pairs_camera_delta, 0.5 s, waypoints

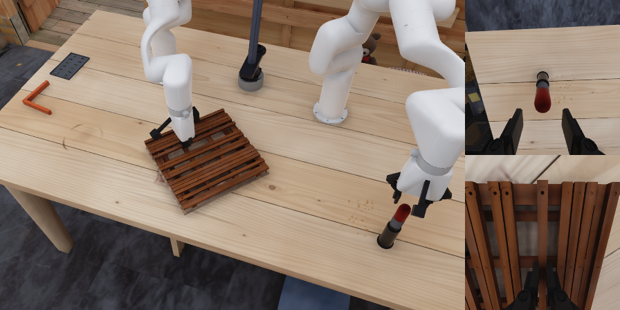R -160 -50 1389, 0 62 79, -51 -68 53, 11. L 448 109 1042, 1 62 78, -93 -28 23, 56. Camera 1122, -1 -62 -78

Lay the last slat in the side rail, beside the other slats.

R: position x=+0 y=+3 z=+4 rotation rx=+0.0 ry=+0.1 rz=+0.0 grip=-11 | L: position x=+0 y=+0 z=+0
